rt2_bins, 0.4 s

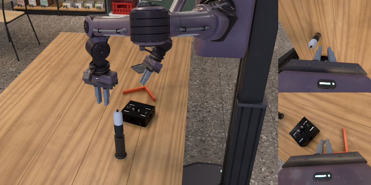R 367 -129 108, 43 37 -82, 51 -85 -12, 8. L 448 268 252, 0 0 -100, 96 -28 0, 20. Base. Camera 144 1197 896, 15 -83 -53, -99 -16 -3

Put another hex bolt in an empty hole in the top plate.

0 137 169 115 124 95 145 255 128 129 128 128 128 128 210 128 128 128
